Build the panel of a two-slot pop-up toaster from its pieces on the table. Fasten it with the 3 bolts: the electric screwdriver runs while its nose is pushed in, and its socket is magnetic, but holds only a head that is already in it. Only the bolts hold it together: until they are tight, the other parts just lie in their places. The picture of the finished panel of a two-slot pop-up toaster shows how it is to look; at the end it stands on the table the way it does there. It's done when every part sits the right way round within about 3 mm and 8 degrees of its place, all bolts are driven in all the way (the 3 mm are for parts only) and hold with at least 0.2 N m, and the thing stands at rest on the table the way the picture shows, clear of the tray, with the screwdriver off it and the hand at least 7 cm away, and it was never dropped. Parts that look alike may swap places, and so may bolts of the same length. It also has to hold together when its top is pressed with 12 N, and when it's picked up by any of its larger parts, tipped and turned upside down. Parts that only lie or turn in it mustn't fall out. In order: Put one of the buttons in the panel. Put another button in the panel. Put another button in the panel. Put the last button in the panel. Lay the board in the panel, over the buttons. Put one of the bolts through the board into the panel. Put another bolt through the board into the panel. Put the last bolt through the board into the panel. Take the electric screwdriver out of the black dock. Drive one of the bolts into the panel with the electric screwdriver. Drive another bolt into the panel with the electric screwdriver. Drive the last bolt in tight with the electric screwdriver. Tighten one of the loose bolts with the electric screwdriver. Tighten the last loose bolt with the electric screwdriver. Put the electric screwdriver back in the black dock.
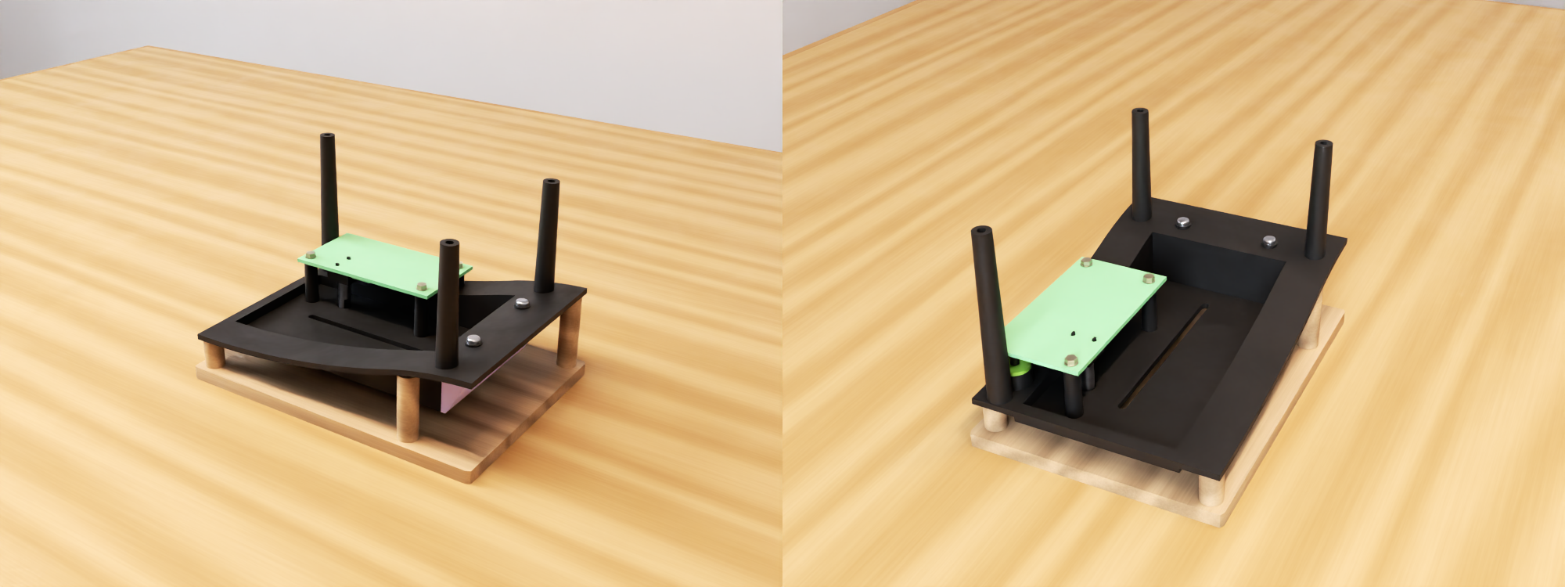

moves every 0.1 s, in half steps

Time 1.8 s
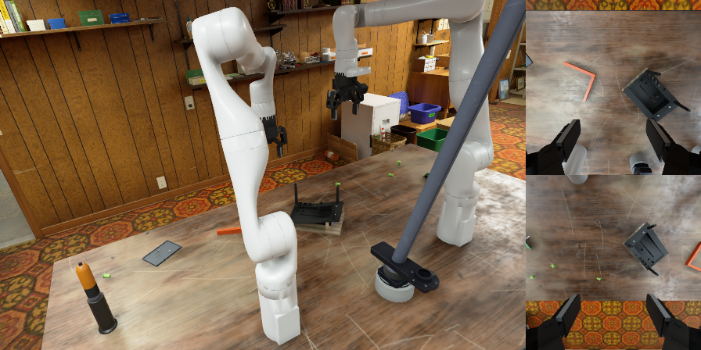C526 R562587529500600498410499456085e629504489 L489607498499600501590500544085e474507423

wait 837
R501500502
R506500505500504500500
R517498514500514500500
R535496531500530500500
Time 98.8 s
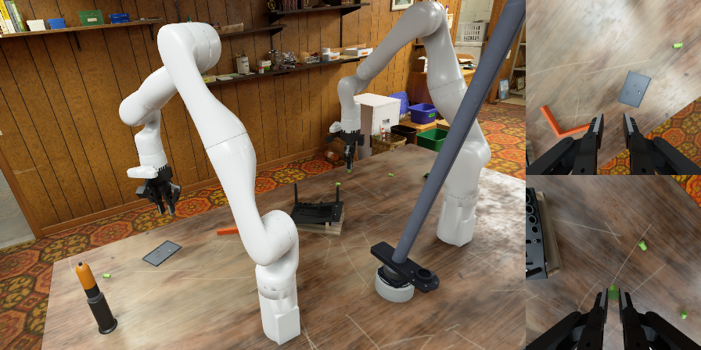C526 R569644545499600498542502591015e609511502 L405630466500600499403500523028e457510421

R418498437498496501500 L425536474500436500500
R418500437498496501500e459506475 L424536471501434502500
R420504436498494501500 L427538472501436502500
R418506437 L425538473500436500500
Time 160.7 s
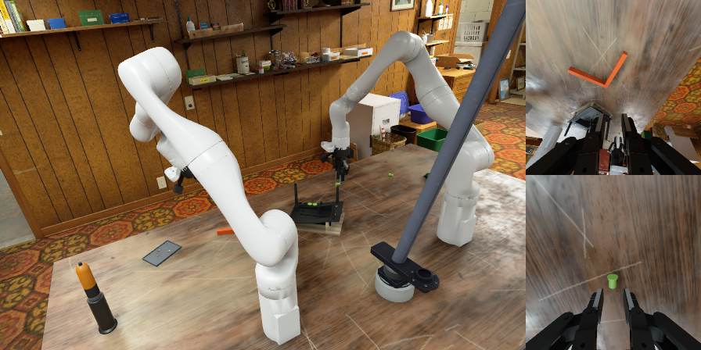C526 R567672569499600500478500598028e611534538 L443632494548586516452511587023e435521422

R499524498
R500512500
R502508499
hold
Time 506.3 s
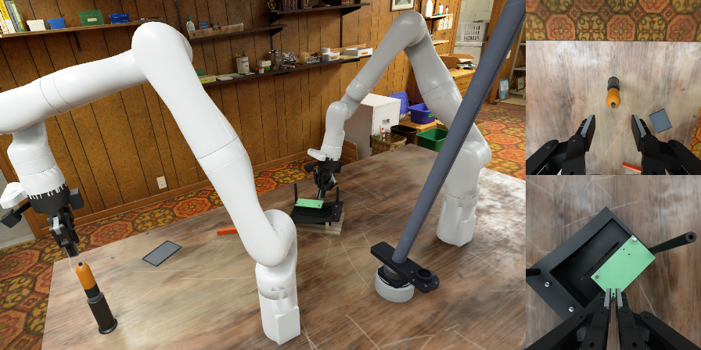C526 R536657515474596489458499591006e604518513 L373610400501600500455501589051e448510406

L496530499
L500516500
hold
hold
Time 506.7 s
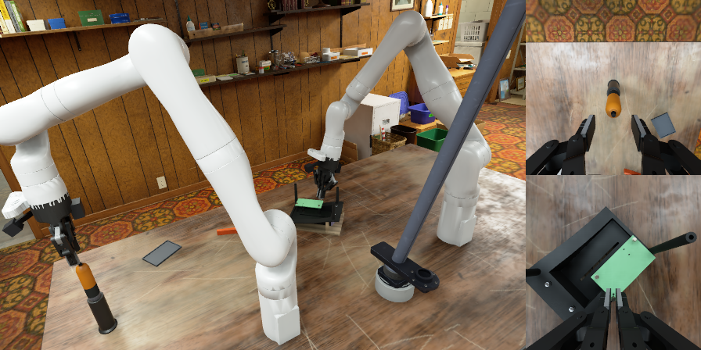C526 R536657515474596489458499591006e604518513 L372614400499600499456500590051e447511406

L501500502
hold
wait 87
R500502500
hold
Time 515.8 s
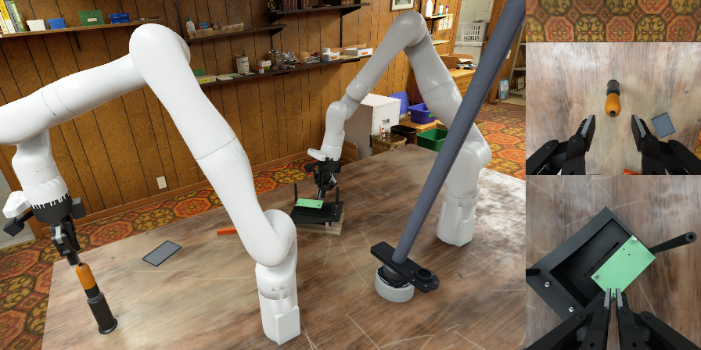C526 R536657515474596489458499591006e604518513 L372614400499600499456500590051e447511406

R500504500
R498506501
R498508501
R498506501
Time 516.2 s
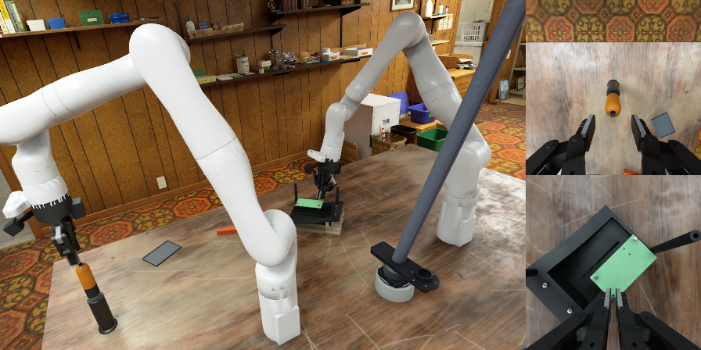C526 R535658515474596489458500591006e603519514 L372614400499600499456500590051e447511406

R500504500
hold
hold
R500500500499500498500
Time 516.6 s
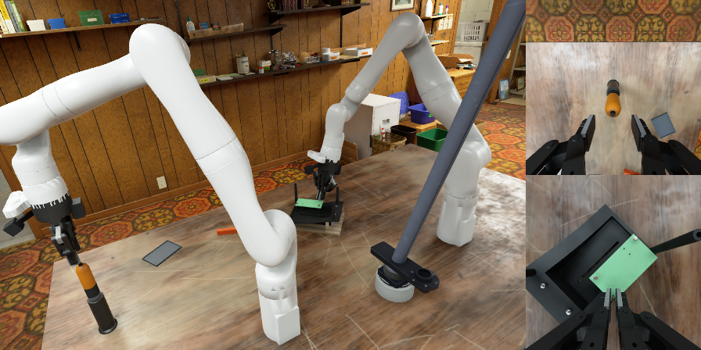C526 R535659515474596489458499591006e603519514 L372614400499600499456500590051e447511406

hold
hold
hold
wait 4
R500502500
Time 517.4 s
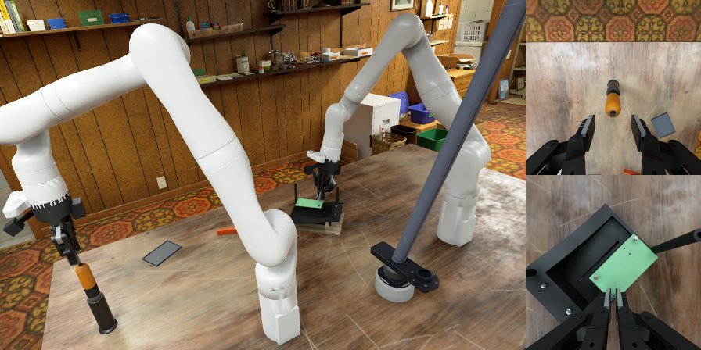C526 R535659515475596488458500591006e603519514 L372614400499600499456500590051e447511406

hold
R500504500
R500504500
R500506500
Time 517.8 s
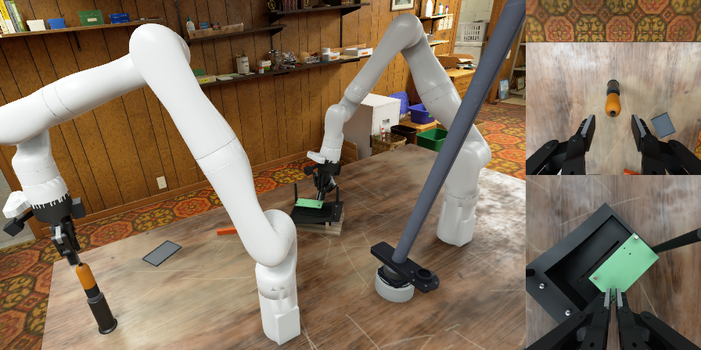C526 R535660515475596488458500591006e602519514 L372614400499600499456500590051e447511406

R500504500
R500504500
hold
hold
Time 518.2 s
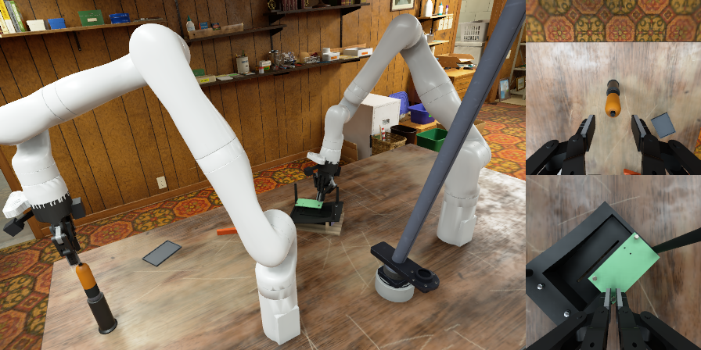C526 R535660515475596488458500591006e602520515 L372614400499600499456500590051e447511406

R500500500
hold
hold
hold
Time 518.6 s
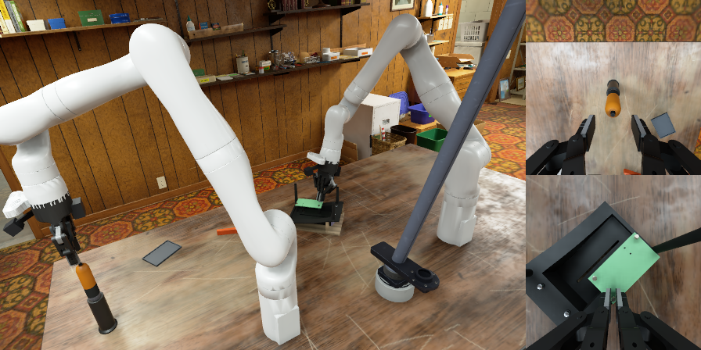C526 R535660515475596488458500591006e602520514 L372614400499600499456500590051e447511406

hold
hold
hold
hold
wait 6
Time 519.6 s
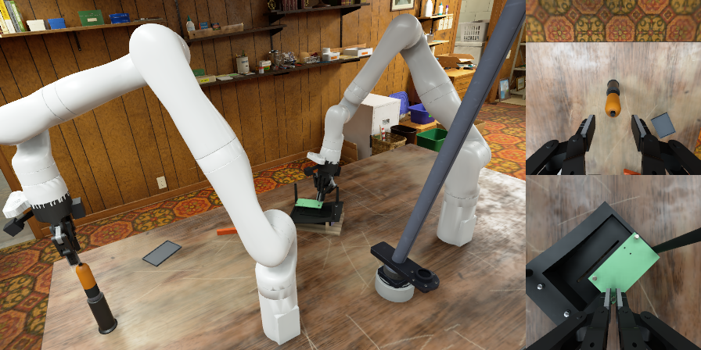C526 R535660515475596488458500591006e602520514 L372614400499600499456500590051e447511406

hold
hold
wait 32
R500500500500500500514
R500500500500500500506
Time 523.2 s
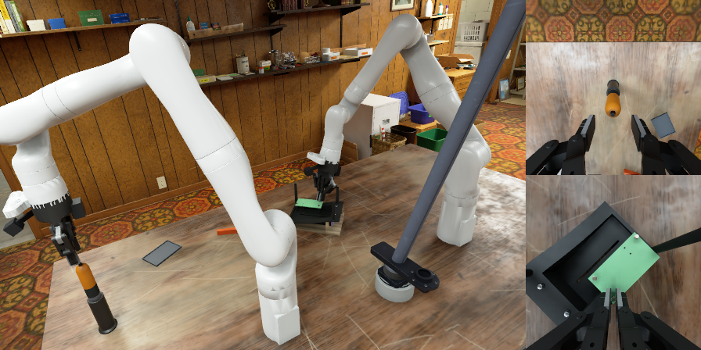C526 R535660515475596488458500591006e602520514 L372614400499600499456500590051e447511406

hold
hold
hold
hold
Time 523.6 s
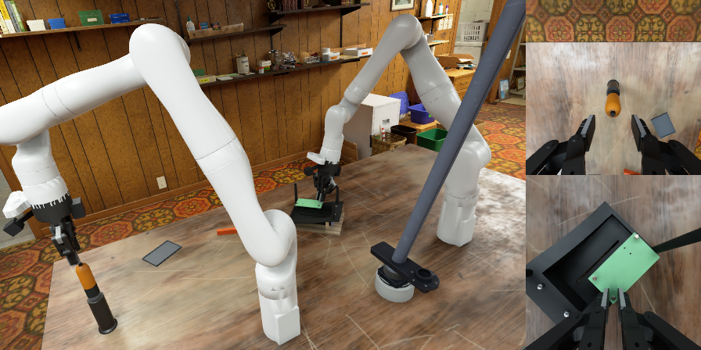C526 R535660515475596488458500591012e602520514 L372614400499600499456500590051e447511406

hold
R500494500 L500506500
R500488500 L502512499
R498474501 L504526501e495504510
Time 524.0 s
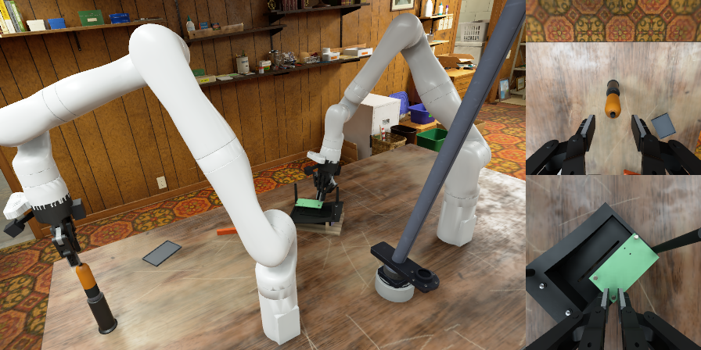C526 R535659515475596489458500591012e603519514 L372615400499600499456500590051e447511406

R500466500 L504538501
R500470500 L502552501
R500484500 L500556500
R500494500500500500500 L500558500
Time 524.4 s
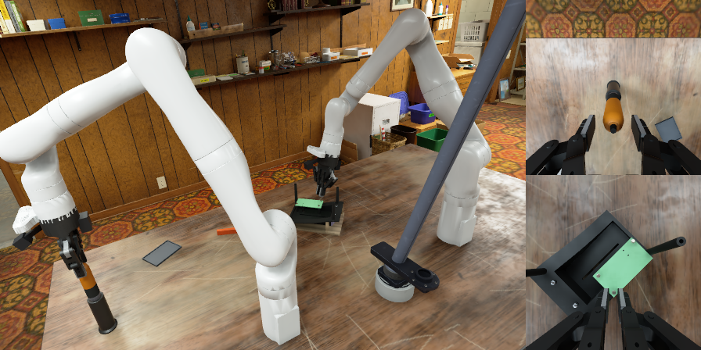C526 R536654515475596488458500591012e605517511 L373625400499600499456500590051e444512408

L500552500
L500540500
L500528500
L500514500
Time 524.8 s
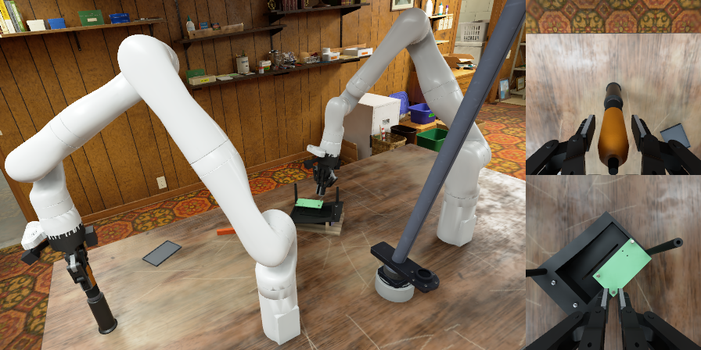C526 R535653515475596489458500591012e606516511 L373634400499600499456500590051e440515409

L500508500
hold
hold
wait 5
L500500500500500500460
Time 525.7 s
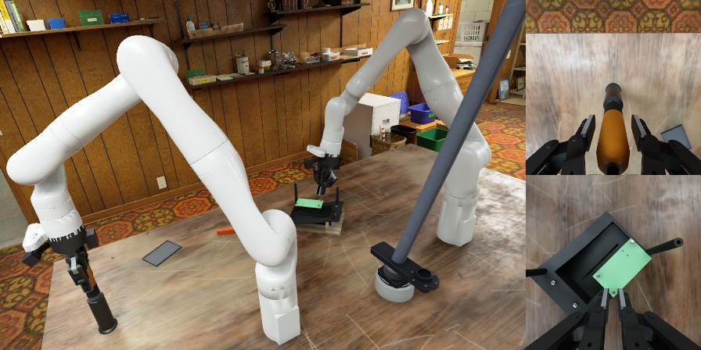C526 R535653515475596489458500591012e606516511 L373635400499600499456500590051e440515409

L500500500500500500460
L500500500500500500460
hold
L500500500500500500468
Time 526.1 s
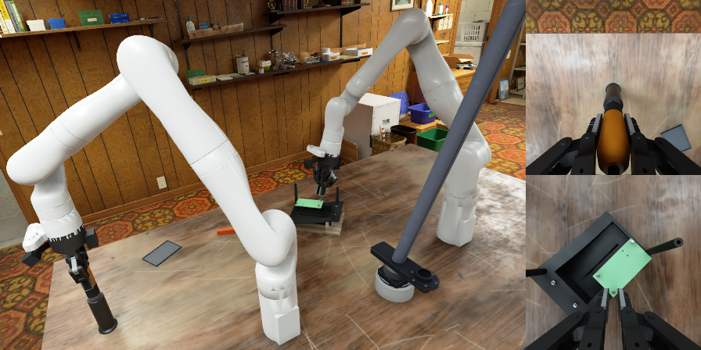C526 R535653515475596489458500591012e606516511 L373635400499600499456500590030e440515409

hold
hold
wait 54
R500498500 L500498500
R502496499496496501500 L499494498
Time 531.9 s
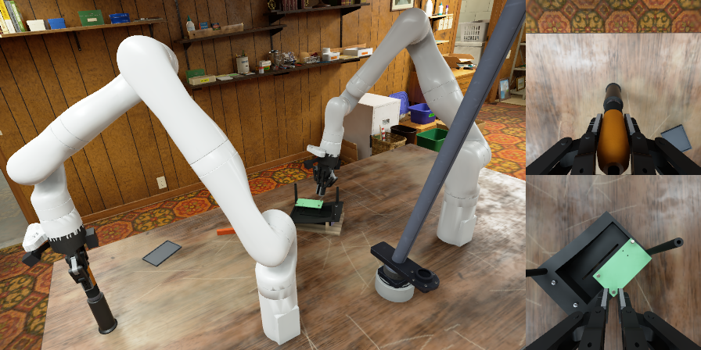C526 R535653515475596488458500591012e606516511 L373635400499600499456500590030e440515409

R504492501491490505500 L499482498
R510486505481484508500 L500464500
R512480505474478512495e561534584 L498450501
R517478507471474515500e578552606 L498444501
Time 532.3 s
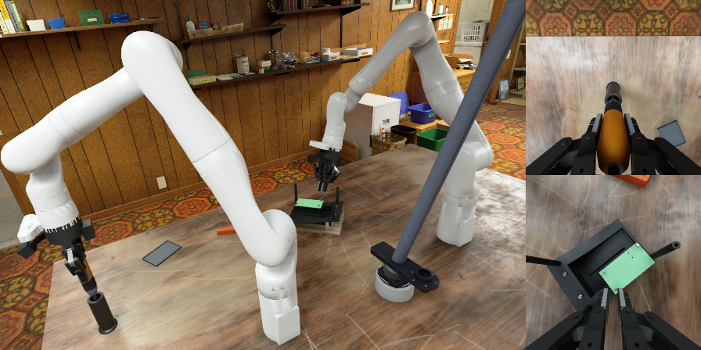C526 R538649516471592472446508584010e614520521 L373627400499600499456500590030e443513408

R521476508468472518500 L500440500
R523474514463470522500 L500436500
R526472515460468527500 L500430500
R530472516459466529500 L502426501
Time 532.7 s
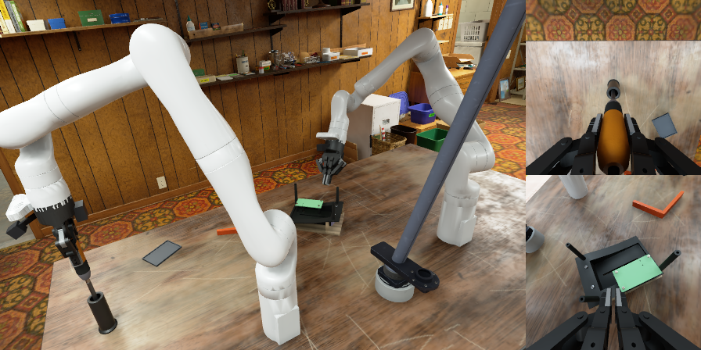C526 R543643518466576445427516566004e630534542 L373614400499600499456500590030e448511406

R534474517458466534500 L506426505500502500500
R536478516456468534500 L516432512500508500500e528488502
R536480516457472536500 L536442529500516500500
R534482510457474538500 L553450545500524500500
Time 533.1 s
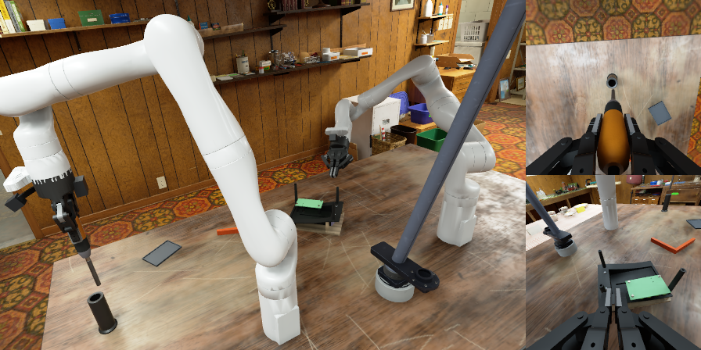C526 R551637521465547419411511545004e642559560 L378600404499600500463500593030e455508406

R531492507461476537500 L567464557499532498500
R525500501466480531500 L572472560500534500500
R516504497475488520500 L578480564499534498500
R507504496486494510500 L580484564500532500500
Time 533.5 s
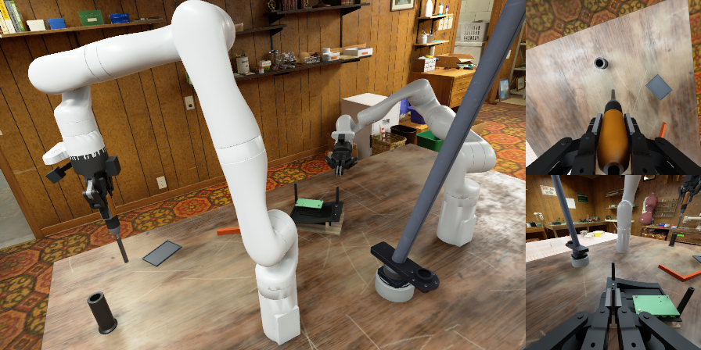C526 R555637522468523408406501533004e645582568 L394595417499600499487500599030e469503402

R501502498495496504500 L580492566499532498500
L580492566500534500500
L582494569499534498500
L581496567502534499500
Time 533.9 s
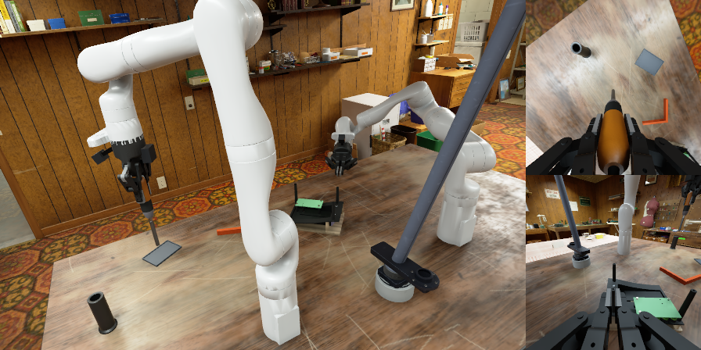C526 R555637522469521407405500532004e645585568 L411594431499600499512501599030e480501398

L581498567501534498500
L581498567500532500500
L583500567499532498500
L580500566502534499500
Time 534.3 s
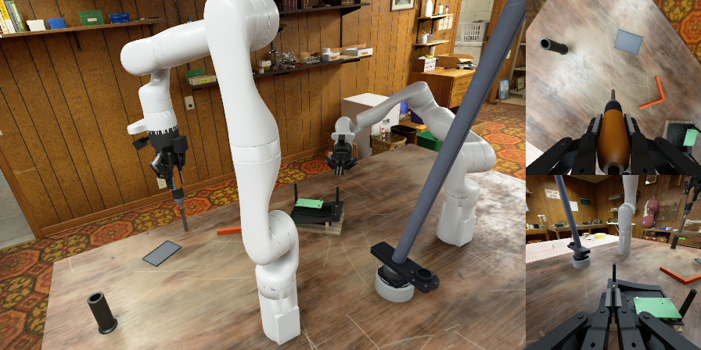C526 R555637522469521407405500532004e645585568 L428594445499600500535501594030e486501394

L580500566501534498500
L583500567500534500500
L583502567500534500500
L583504567502534499500
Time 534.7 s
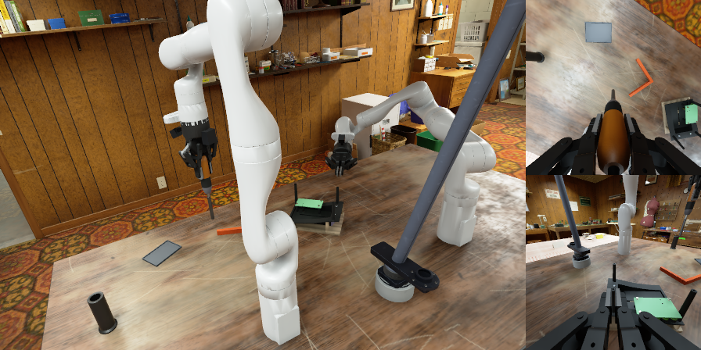C526 R555637522469521407405500532004e645585568 L446595460499600500557501582030e487501393

L581506567501532498500
L581508567499532498500
L580508566500534500500
L580508564500534500500
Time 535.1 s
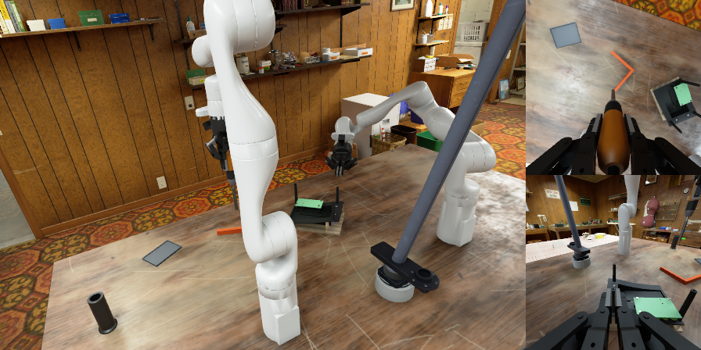C526 R555637522469521407405500532004e645585568 L465597475499600500578501563030e484501401

L580506566502534499500
L580508566501534498500
L580508566502534499500
L580510566500532500500
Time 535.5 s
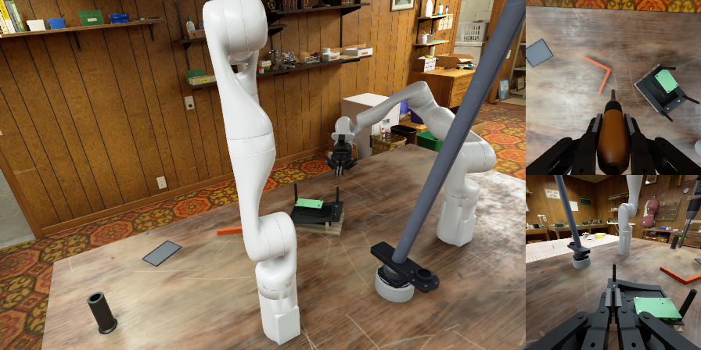C526 R555637522469521407405500532004e645585568 L480598488499600500589500545030e482502409

L582514565500532500500
L581516567502534499500
L580518566502534499500
L580520566502534499500
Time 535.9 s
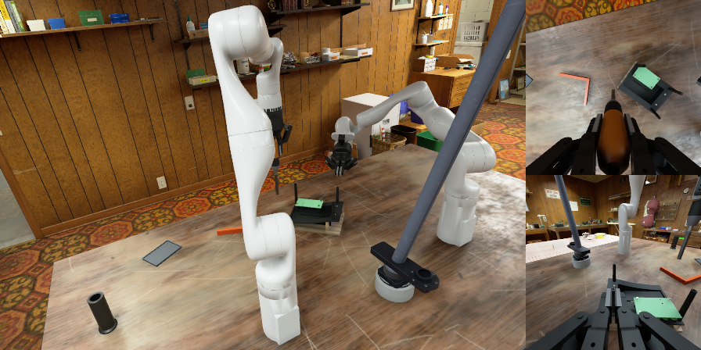C526 R555637522469521407405500532004e645585568 L497602502500600501598500522030e482506424

L577526562500532500500
L572534560500532500500
L564542552502530499500e522530566
L550548541502526499500
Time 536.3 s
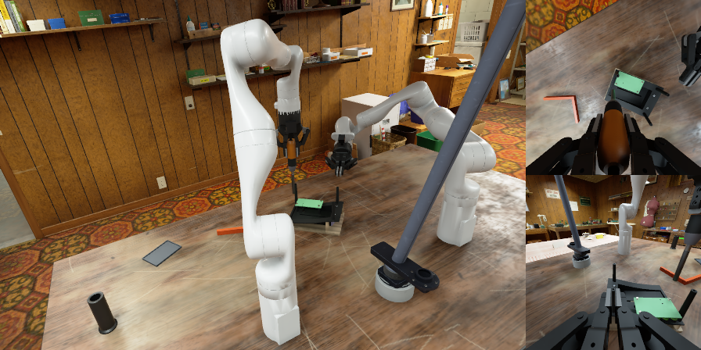C526 R555637522469521407405500532004e645585568 L512610514500600501600500499030e485513440

L531546526502516499500
L514542511
L503526503
L498512501
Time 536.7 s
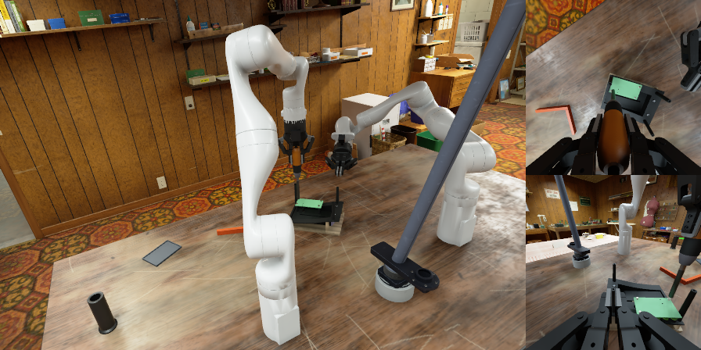C526 R555637522469521407405500532004e645585568 L515618516500600501600500494030e487516446

L498502499
hold
hold
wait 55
R499500498
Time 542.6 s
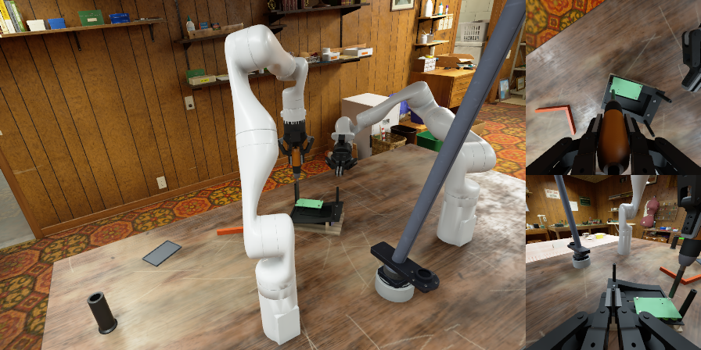C526 R555637522469521407405500532004e645585568 L515618516500600501600500494030e487516446

R498502492
R495504485
R492508473
R489510464
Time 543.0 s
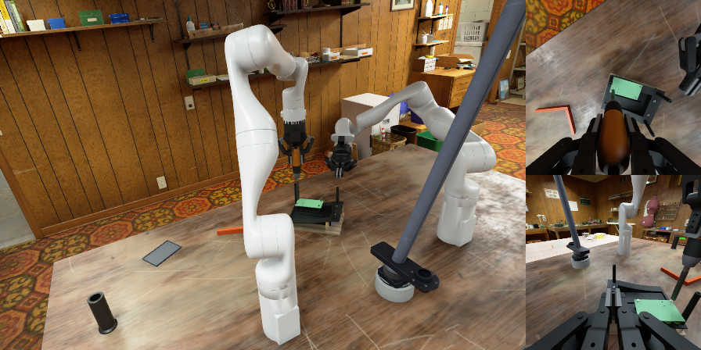C526 R554638519469521407405500532004e644585568 L515618516500600501600500494030e487516446

R488512460
R490510467
R494510479
R497512490
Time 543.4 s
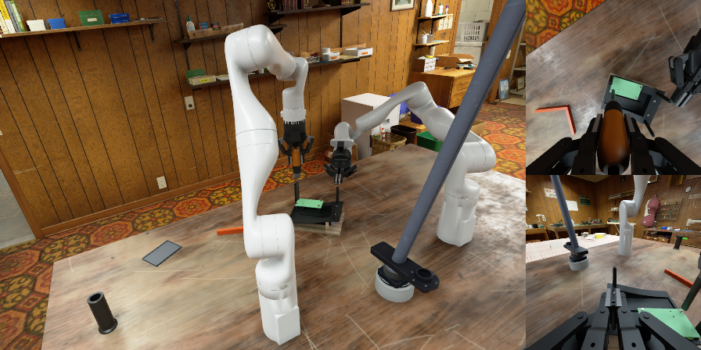C526 R552640512469521407405500532004e643585568 L515618516500600501600500494030e487516446

R499512496
R498512501
R498510501
R500510500
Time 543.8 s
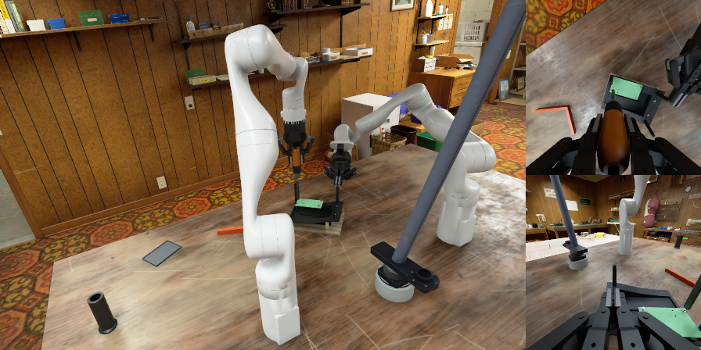C526 R552642511469521407405500532002e643587569 L515618516500600501600500494030e487516446

hold
R501510502500500500497
hold
hold
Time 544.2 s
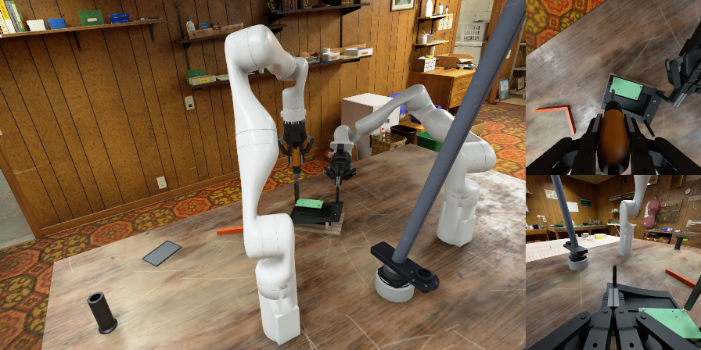C526 R552642511469520407405500532000e643588569 L515618516500600501600500494030e487516446

hold
hold
hold
hold
